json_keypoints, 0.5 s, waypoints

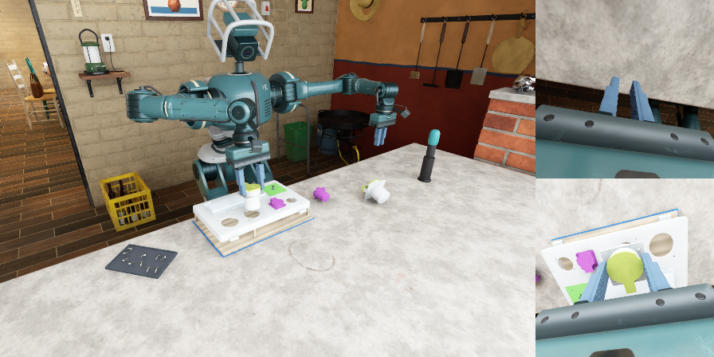R 526 -265 143, 14 0 -99, 0 -100 0, 49. L 437 414 111, 1 -3 -100, -1 -100 3, 18. Base. Camera 1170 -657 530, -74 51 -43, 57 82 -1
{"right": {"points": [509.3, -265.0, 261.7, 526.4, -230.2, 143.0, 526.2, -299.0, 142.8]}, "left": {"points": [436.6, 417.4, 230.8, 437.1, 395.0, 111.4, 437.3, 433.0, 110.3]}, "base": [0.0, 0.0, 0.000]}

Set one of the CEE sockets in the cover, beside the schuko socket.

{"right": {"points": [511.1, -258.0, 247.2, 528.1, -228.2, 128.5, 528.0, -287.1, 128.3]}, "left": {"points": [436.6, 417.5, 230.8, 437.1, 395.1, 111.4, 437.3, 433.0, 110.3]}, "base": [0.0, -0.1, 0.000]}
